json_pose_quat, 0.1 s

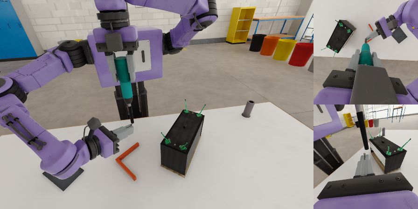R 437 -86 976, -46 86 -23, 88 47 0, 2. L 439 -70 1179, 0 0 -100, -31 -95 0, 37. Base. Camera 824 -102 1334, -79 25 -56, 33 94 -4
{"right": {"position": [0.437, -0.086, 0.976], "rotation": [0.533, -0.403, -0.672, -0.319], "gripper": 0.002}, "left": {"position": [0.439, -0.070, 1.179], "rotation": [0.001, -0.987, 0.159, -0.001], "gripper": 0.037}, "base": [0.000, 0.000, 0.000]}

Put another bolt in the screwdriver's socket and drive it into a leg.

{"right": {"position": [0.437, -0.083, 0.979], "rotation": [0.538, -0.402, -0.667, -0.322], "gripper": 0.000}, "left": {"position": [0.439, -0.071, 1.181], "rotation": [0.001, -0.987, 0.159, -0.002], "gripper": 0.000}}
